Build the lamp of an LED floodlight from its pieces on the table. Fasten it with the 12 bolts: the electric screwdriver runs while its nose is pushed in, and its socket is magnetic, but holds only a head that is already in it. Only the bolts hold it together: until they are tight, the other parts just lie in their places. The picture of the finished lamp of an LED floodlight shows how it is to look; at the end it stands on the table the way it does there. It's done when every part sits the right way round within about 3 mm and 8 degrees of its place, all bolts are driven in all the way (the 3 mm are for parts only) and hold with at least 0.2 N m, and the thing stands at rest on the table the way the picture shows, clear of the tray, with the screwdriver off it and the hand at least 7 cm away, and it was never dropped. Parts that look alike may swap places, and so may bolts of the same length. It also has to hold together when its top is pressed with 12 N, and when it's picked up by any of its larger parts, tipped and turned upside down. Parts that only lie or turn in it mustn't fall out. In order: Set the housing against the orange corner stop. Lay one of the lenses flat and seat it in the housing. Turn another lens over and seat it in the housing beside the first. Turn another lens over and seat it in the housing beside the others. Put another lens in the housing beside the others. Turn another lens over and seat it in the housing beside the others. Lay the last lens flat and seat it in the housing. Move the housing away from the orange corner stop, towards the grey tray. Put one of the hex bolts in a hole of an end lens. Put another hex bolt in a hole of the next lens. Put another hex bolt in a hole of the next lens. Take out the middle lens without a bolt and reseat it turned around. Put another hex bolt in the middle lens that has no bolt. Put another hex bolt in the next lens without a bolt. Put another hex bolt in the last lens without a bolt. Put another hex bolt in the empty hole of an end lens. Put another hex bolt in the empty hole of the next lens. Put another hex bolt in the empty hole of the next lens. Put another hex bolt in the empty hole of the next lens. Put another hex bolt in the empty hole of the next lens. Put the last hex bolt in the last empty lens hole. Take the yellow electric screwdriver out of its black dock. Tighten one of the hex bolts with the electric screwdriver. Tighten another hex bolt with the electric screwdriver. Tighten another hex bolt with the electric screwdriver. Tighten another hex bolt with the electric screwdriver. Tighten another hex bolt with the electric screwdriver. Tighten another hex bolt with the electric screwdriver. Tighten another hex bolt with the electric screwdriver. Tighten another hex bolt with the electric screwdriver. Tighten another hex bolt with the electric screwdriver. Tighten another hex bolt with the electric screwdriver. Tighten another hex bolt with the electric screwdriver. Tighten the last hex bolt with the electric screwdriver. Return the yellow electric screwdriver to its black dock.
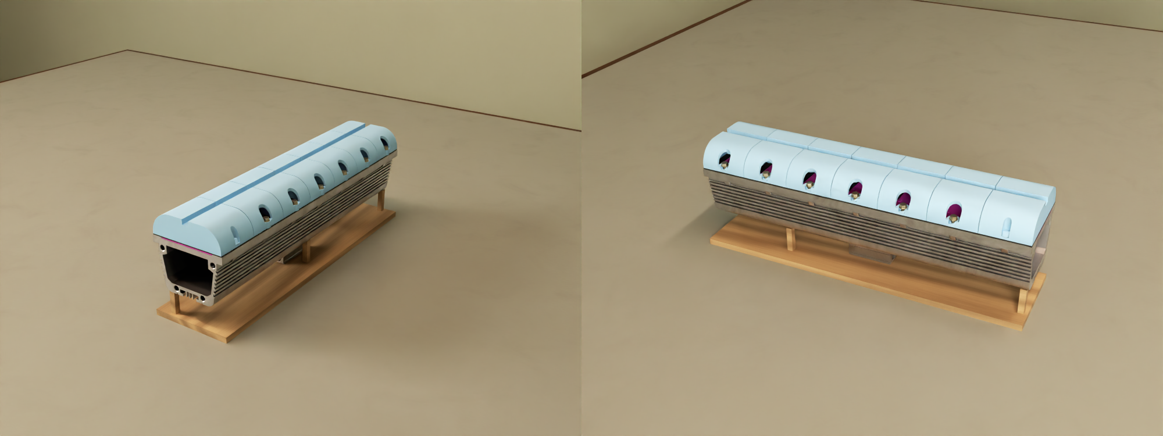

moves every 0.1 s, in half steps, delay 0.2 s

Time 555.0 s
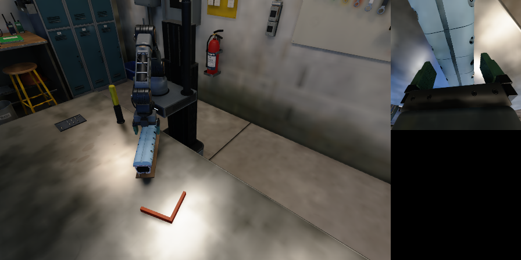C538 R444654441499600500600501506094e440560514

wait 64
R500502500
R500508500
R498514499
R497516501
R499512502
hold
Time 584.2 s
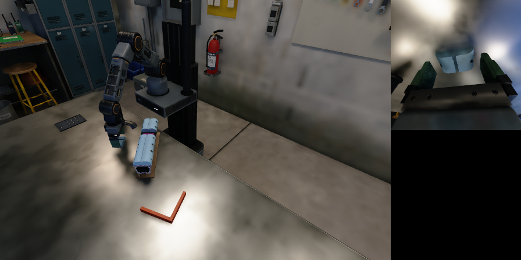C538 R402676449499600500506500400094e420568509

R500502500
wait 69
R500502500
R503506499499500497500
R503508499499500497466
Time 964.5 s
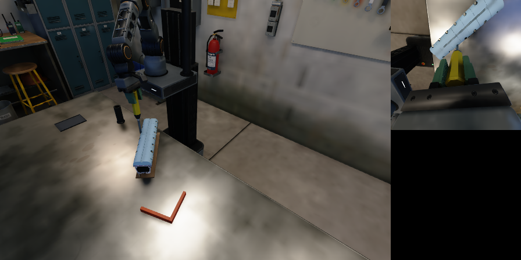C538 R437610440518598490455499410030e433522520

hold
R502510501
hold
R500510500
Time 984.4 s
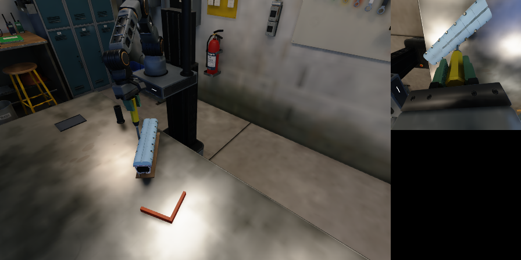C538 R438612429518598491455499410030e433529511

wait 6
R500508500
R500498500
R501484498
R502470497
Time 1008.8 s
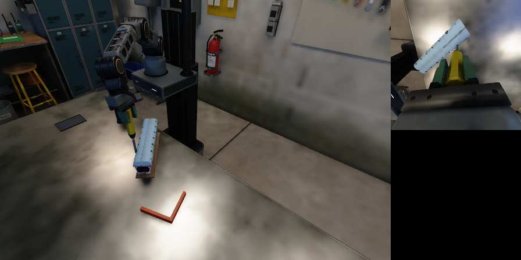C538 R439611407517598490455499411030e434550496

hold
R500516500
hold
hold
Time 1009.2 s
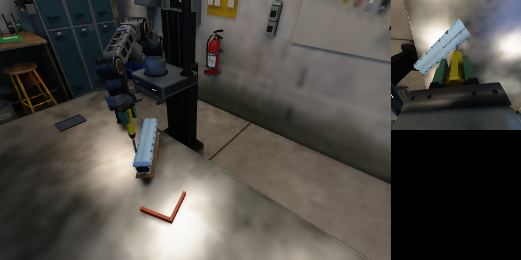C538 R439611407517598490455499411030e434550496

R501514498
hold
hold
R500514500
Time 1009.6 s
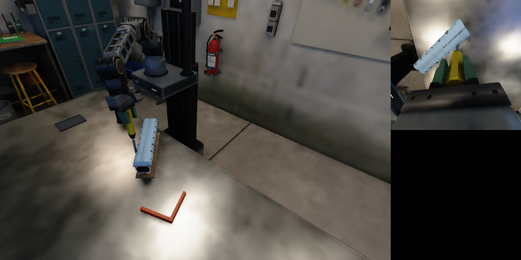C538 R439611407517598490455499411030e434550495

hold
hold
R500514500
hold
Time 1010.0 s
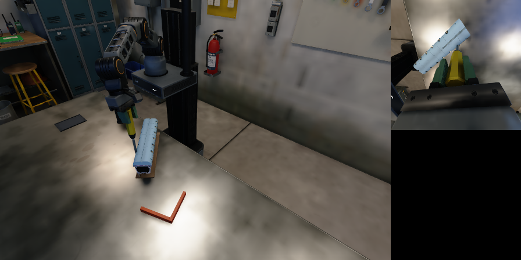C538 R439612407517598490455499411030e434550496

R500514500
hold
R501514498
hold
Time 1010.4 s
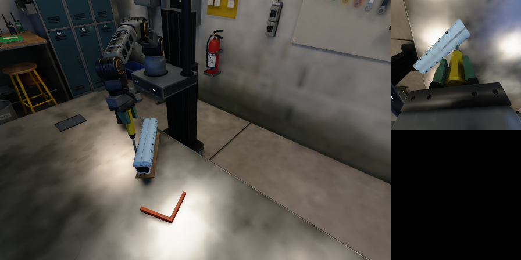C538 R439612407518598490455499411030e434550496

R500514500
R500514500
hold
hold
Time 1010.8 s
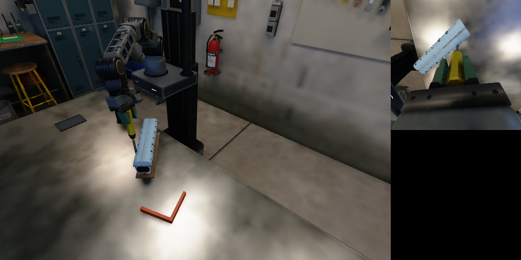C538 R439612407517598490455499411030e434550496

R500514500
hold
hold
hold
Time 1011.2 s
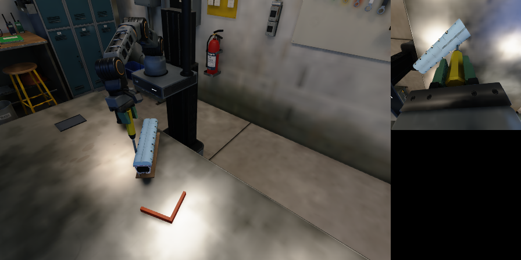C538 R439612407518598490456499410030e434550495

hold
hold
hold
hold
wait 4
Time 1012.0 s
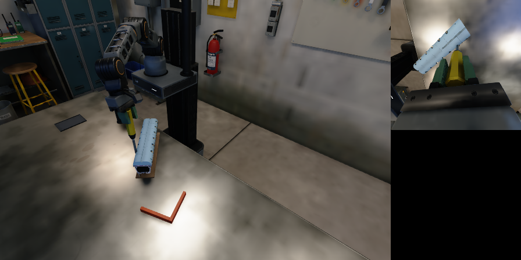C538 R439612407518598490455499411030e434550496

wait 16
R501508498
R501498498
R500484500
R502472501
R509464501
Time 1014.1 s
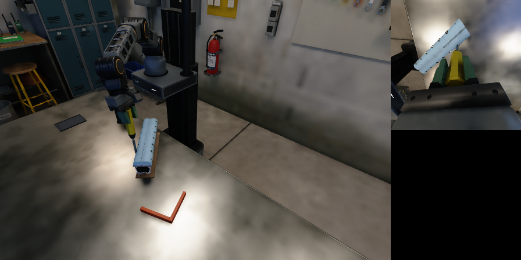C538 R439611407517598491455499411030e434550496

R519470503
R537484503
R554492502
R560496504
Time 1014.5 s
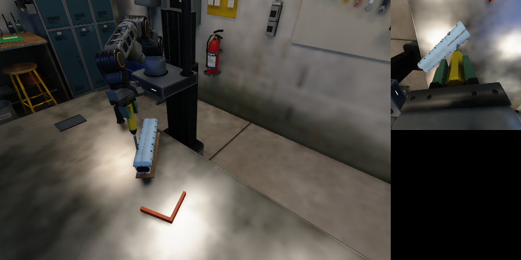C538 R444605407518598491455499411030e436548497

R559498505
R541504503
R521510502
R506510502
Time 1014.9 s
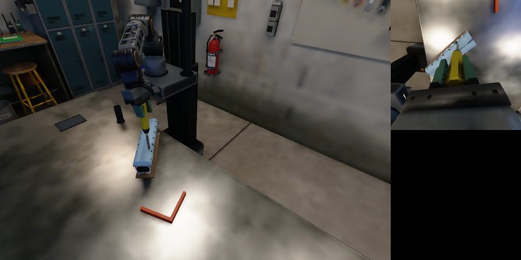C538 R456605408518598490455499411030e441547497

hold
hold
hold
hold
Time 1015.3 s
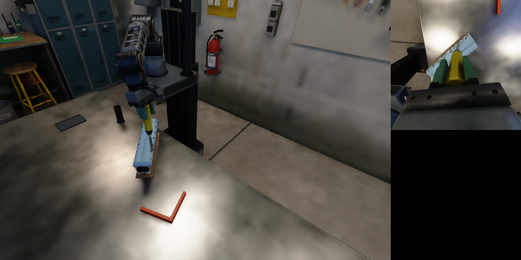C538 R456607408518598491455499411030e441547497

hold
hold
hold
hold
hold
hold
hold
hold
hold
R500498500
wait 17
R499502502
R499506502
R498508499
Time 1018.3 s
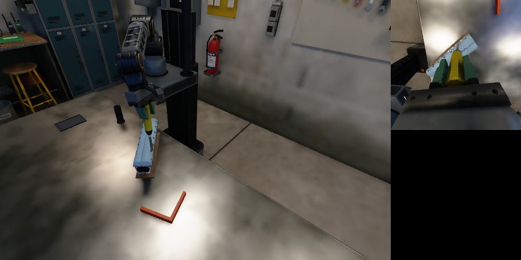C538 R456607408518598490455499411030e441548497

R498508499
R499506502
R501504503
R499504502
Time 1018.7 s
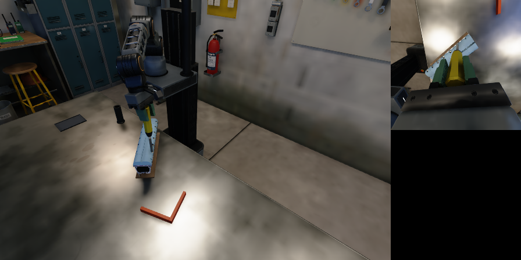C538 R456609408518598491455499411030e441548496

R500506500
R500508500
hold
hold
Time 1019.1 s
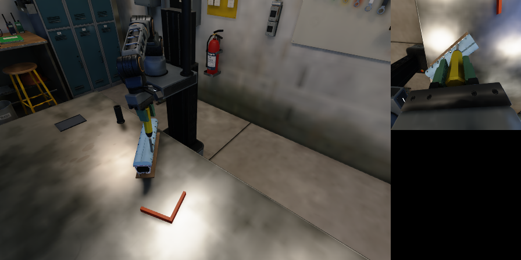C538 R456610408518598490455499411030e441548496

hold
hold
hold
hold
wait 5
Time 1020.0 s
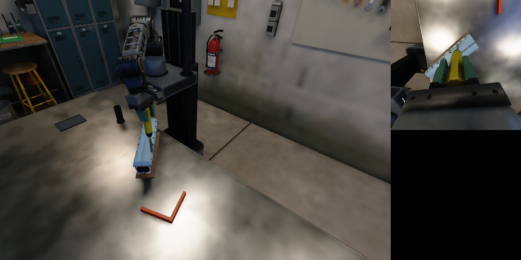C538 R456610408518598490455499411030e441548496

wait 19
R500508500
R500512500
R500512500
R500512500
R500514500
hold
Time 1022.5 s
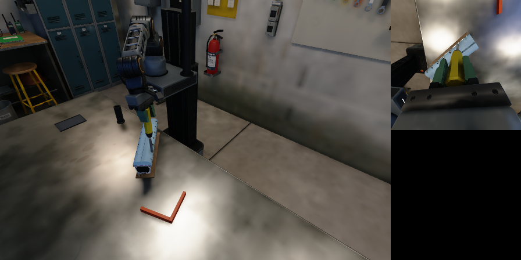C538 R456611408518598490455499411030e441548496

R500514500
R500514500
hold
R500514500
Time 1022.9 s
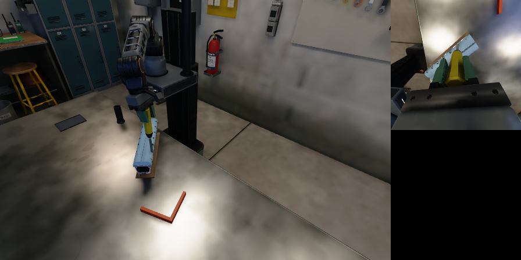C538 R456611408518598490455499411030e441549496

hold
R500516500
hold
hold
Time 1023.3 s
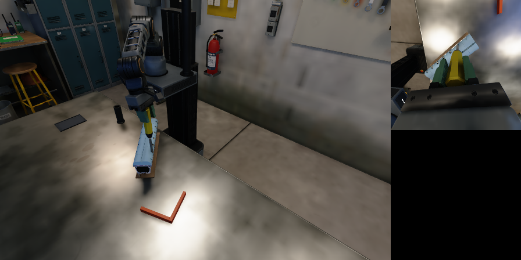C538 R456611408518598490455499411030e441548496

hold
hold
hold
hold
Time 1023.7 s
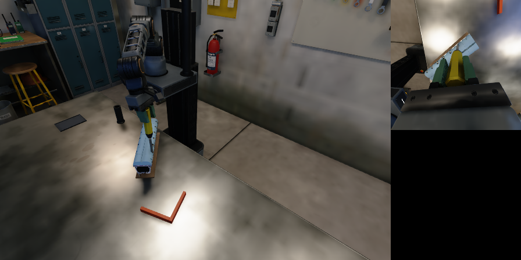C538 R456611408518598490455499411030e441548496

R500516500
hold
hold
hold
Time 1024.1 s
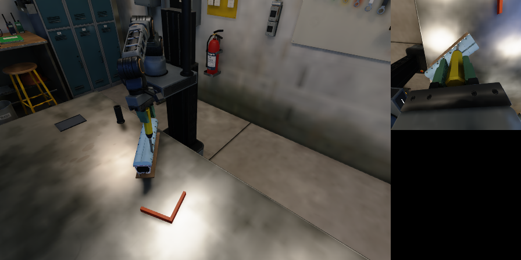C538 R456611408518598490455499411030e441548496

hold
hold
hold
R500516500
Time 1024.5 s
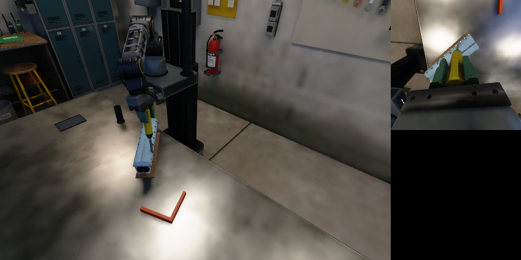C538 R456612408518598490455499411030e441548496

hold
hold
hold
hold
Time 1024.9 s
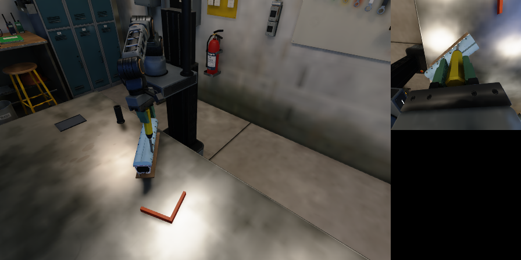C538 R456612408518598490455499411030e441548496

hold
R501516498
hold
hold
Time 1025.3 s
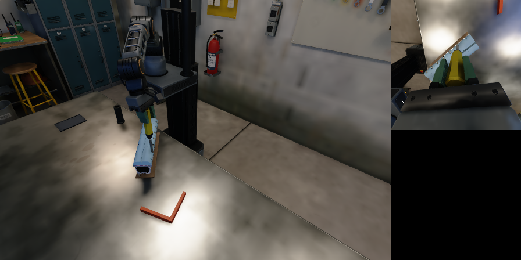C538 R456612408518598490455499411030e441549496

hold
hold
hold
hold
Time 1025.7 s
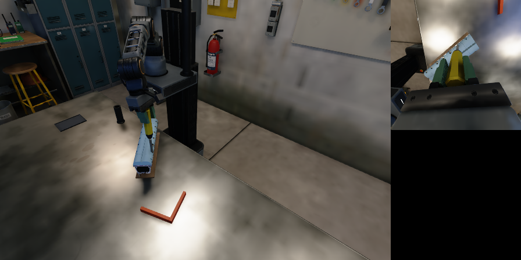C538 R456612408518598490456499410030e441549496

hold
hold
hold
hold
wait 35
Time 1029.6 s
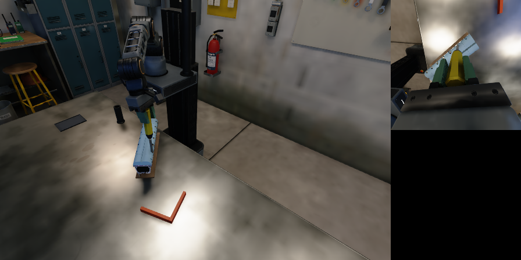C538 R456612408518598490455499411030e441549496

hold
hold
hold
hold
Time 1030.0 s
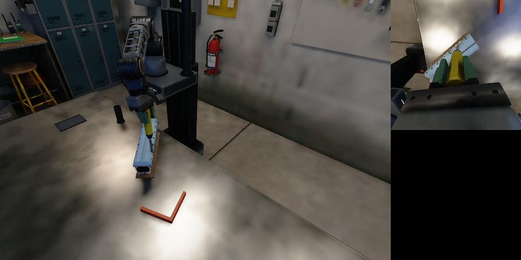C538 R456612408518598490455499411030e441549496

hold
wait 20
R500510500
R500498500
R499482502
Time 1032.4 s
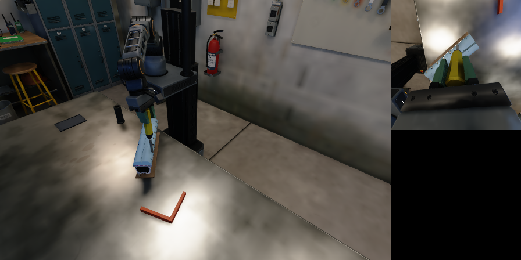C538 R456612408518598490455499411030e441549496

R499472504
R499462519
R498476547
R497494555
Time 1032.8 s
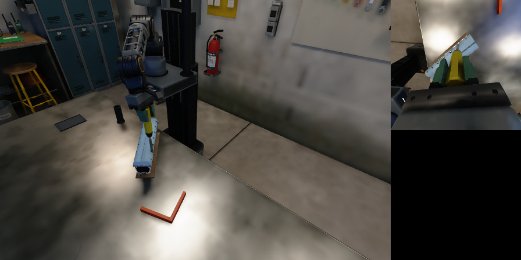C538 R456608409518598490455499411030e441545498

R496502545
R498504525
R498502511
hold
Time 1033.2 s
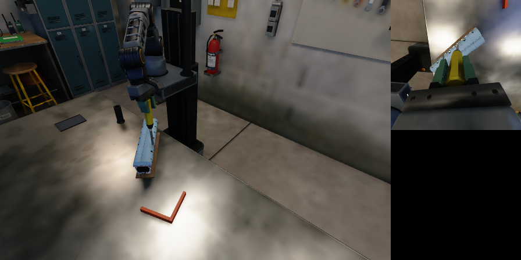C538 R456607419518598490455499411030e441535506

hold
R500498500
hold
hold
hold
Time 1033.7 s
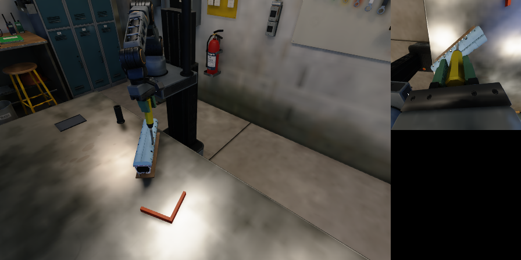C538 R456607420518598490455499411030e441535506

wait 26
R500500500
R499506497
R499508497
R500506500
R499506502
R500506500
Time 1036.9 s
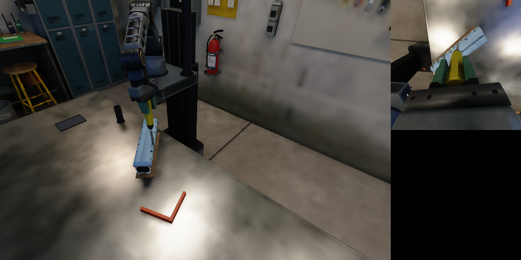C538 R456609419518598491455499411030e441536505

R500506500
R500510500
R500510500
hold
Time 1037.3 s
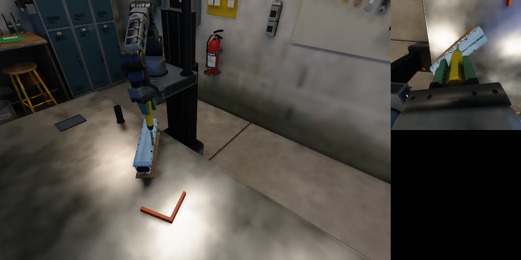C538 R456610419518598491455499411030e441536505

hold
hold
hold
hold
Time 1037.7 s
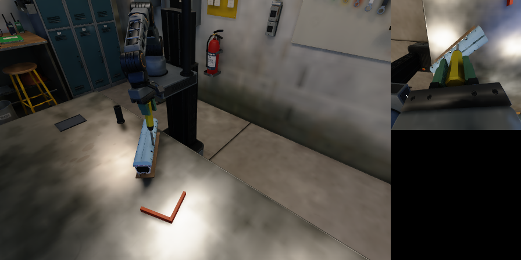C538 R456610419518598491455500411030e441536505

hold
hold
hold
hold
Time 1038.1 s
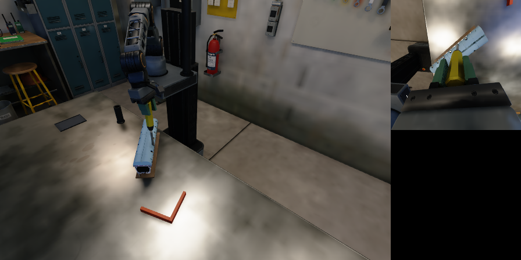C538 R456610419518598491455500411030e441536505

hold
hold
hold
hold
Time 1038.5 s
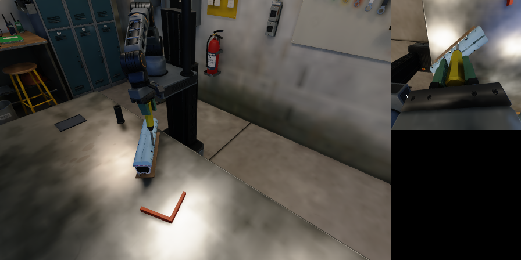C538 R456610419518598491455500411030e441536505

hold
hold
hold
hold
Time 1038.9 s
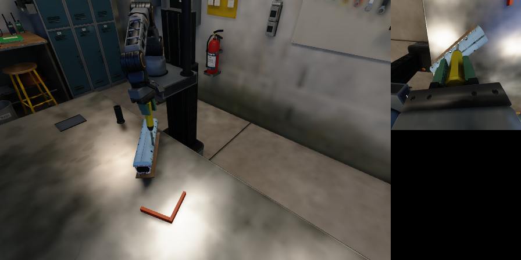C538 R456610419518598491455500411030e441536505

hold
hold
hold
hold
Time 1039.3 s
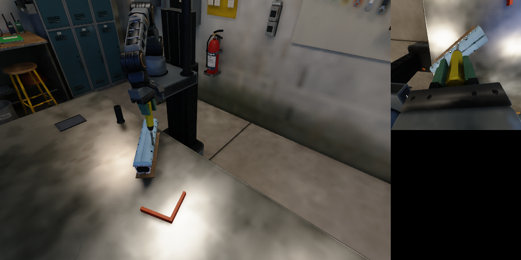C538 R456610419518598491455500411030e441536505

hold
hold
hold
hold
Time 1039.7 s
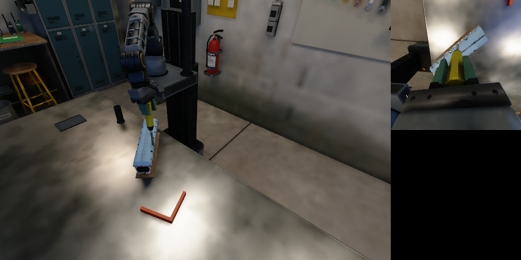C538 R456610419518598491455500411030e441536505

hold
hold
hold
hold
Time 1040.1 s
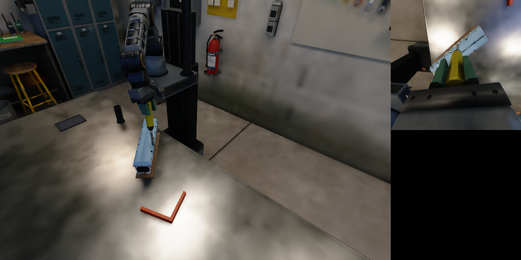C538 R456610419518598491455500411030e441536505

hold
R500508500
R500510500
R500512500
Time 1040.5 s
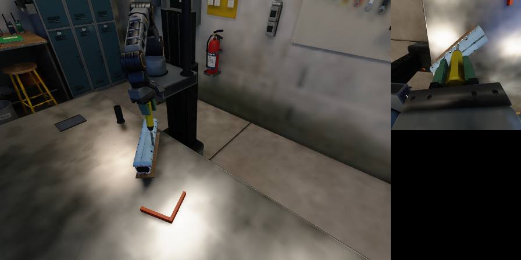C538 R456610419518598491455500411030e441536505

R500512500
R500512500
hold
R500512500
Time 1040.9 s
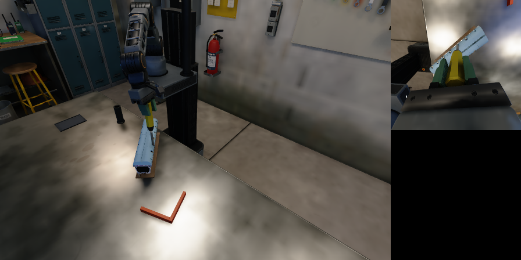C538 R456611419518598491455499411030e441537504

R500514500
hold
hold
R500514500
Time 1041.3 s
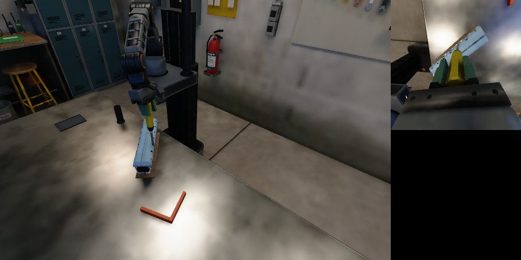C538 R456611419518598490455499411030e441537504

hold
hold
R501514498
hold
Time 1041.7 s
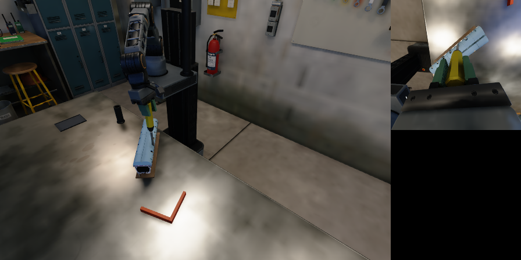C538 R456611419518598490455499410030e441537504

R500514500
R500514500
hold
hold
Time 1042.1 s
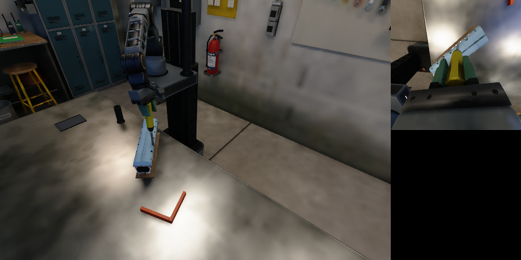C538 R456611419518598490455499410030e441537504

R500514500
hold
R500514500
hold
